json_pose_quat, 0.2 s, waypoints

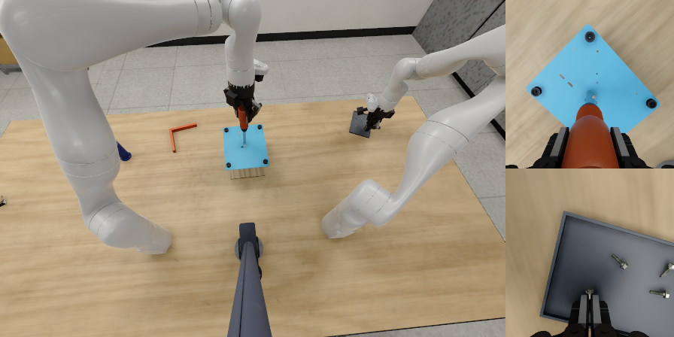R 498 -608 28, 0 0 -100, 98 -19 0, 1. L 395 -15 279, 1 0 -100, -67 -74 0, 37. Camera -96 -5 807, 47 -4 -88, -8 -100 0
{"right": {"position": [0.498, -0.608, 0.028], "rotation": [0.000, -0.770, -0.638, -0.001], "gripper": 0.001}, "left": {"position": [0.395, -0.015, 0.279], "rotation": [0.001, 0.933, -0.360, 0.004], "gripper": 0.037}}

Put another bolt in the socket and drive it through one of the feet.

{"right": {"position": [0.498, -0.608, 0.027], "rotation": [0.000, -0.770, -0.638, 0.000], "gripper": 0.000}, "left": {"position": [0.395, -0.015, 0.272], "rotation": [0.003, 0.933, -0.360, 0.006], "gripper": 0.000}}
